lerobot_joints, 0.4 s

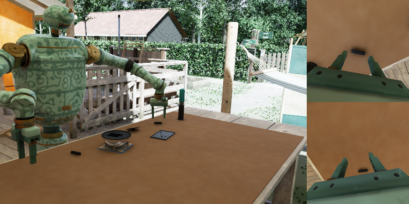R joints 53 56 -47 81 102 -109 -39, 504 -430 102, 0 0 -100, 100 1 0, 64. L joints 29 77 -42 87 102 -82 -18, 388 540 52, 0 0 -100, -74 -68 0, 64. Torso joints 324. Base. Camera 1446 -935 522, -59 78 -20, 80 60 3
{"right_j1.pos": 53.2, "right_j2.pos": 55.6, "right_j3.pos": -47.4, "right_j4.pos": 81.2, "right_j5.pos": 101.6, "right_j6.pos": -109.1, "right_j7.pos": -39.2, "right_grip.pos": 58, "left_j1.pos": 28.7, "left_j2.pos": 77.3, "left_j3.pos": -42.5, "left_j4.pos": 87.5, "left_j5.pos": 101.8, "left_j6.pos": -81.9, "left_j7.pos": -17.6, "left_grip.pos": 58, "t1.pos": 323.6, "forward.pos": 0.0, "left.pos": 0.0, "turn_left.pos": 0.0}

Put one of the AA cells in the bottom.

{"right_j1.pos": 53.3, "right_j2.pos": 56.6, "right_j3.pos": -43.6, "right_j4.pos": 64.7, "right_j5.pos": 99.3, "right_j6.pos": -104.7, "right_j7.pos": -55.5, "right_grip.pos": 58, "left_j1.pos": 28.7, "left_j2.pos": 77.3, "left_j3.pos": -42.5, "left_j4.pos": 87.5, "left_j5.pos": 101.8, "left_j6.pos": -82.0, "left_j7.pos": -17.5, "left_grip.pos": 58, "t1.pos": 323.6, "forward.pos": 0.0, "left.pos": -0.1, "turn_left.pos": 0.0}
